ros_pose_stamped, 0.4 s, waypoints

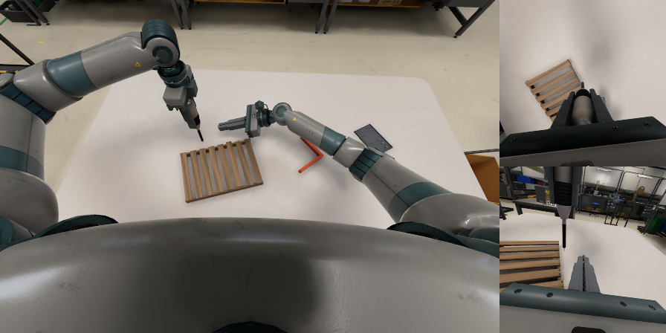R 585 130 84, 3 93 -36, 100 -3 0, 2. L 525 208 200, 1 0 -100, 100 -4 1, 36. Base. Camera 117 3 709, 42 1 -91, 2 -100 0
right_pose: {position: {x: 0.5845, y: 0.1303, z: 0.0837}, orientation: {x: -0.591, y: -0.573, z: -0.407, w: 0.395}}
right_gripper: {position: 0.0022}
left_pose: {position: {x: 0.5248, y: 0.2080, z: 0.1997}, orientation: {x: 0.720, y: 0.694, z: 0.004, w: 0.001}}
left_gripper: {position: 0.0358}
base: {forward: 0.0000, left: 0.0000, turn_left: 0.000}

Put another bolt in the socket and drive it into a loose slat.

right_pose: {position: {x: 0.5849, y: 0.1304, z: 0.0834}, orientation: {x: -0.592, y: -0.573, z: -0.407, w: 0.394}}
right_gripper: {position: 0.0044}
left_pose: {position: {x: 0.5043, y: 0.2188, z: 0.1877}, orientation: {x: 0.720, y: 0.694, z: 0.001, w: -0.003}}
left_gripper: {position: 0.0004}
